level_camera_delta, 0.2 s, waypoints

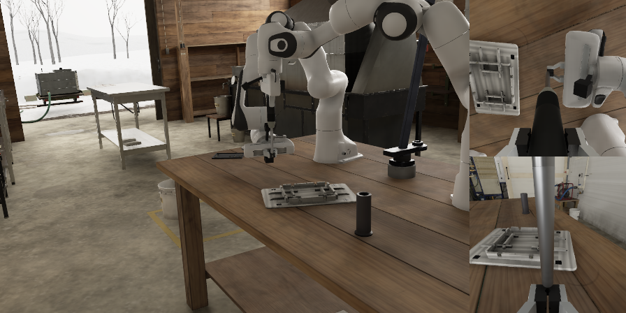R 117 420 1683, 12 13 -98, -99 1 -12, 2. L 119 217 1673, -3 100 -1, -11 0 99, 32. Camera 523, -2 24 97, 100 6 0

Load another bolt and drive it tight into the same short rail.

R500500500501500501498 L500497500500500500469
